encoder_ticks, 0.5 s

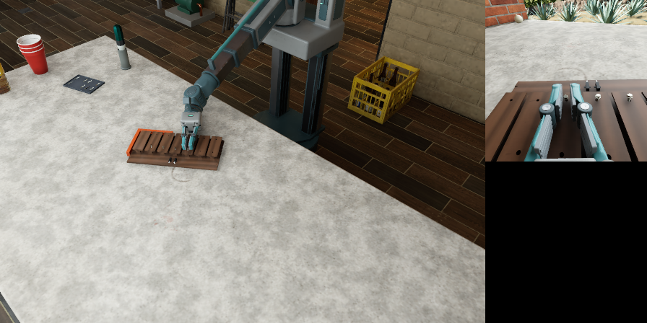R joints -9 72 104 104 100 -32 74, 843 251 40, 74 65 -17, 66 -75 -4, 10. Torso joints 555. Base. Camera 1465 1122 936, -52 -51 -68, -70 72 0
1942,2867,104,104,3190,1680,2887,10,555,0,0,2048

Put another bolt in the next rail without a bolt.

1944,2878,102,102,3167,1681,2915,10,555,0,0,2048
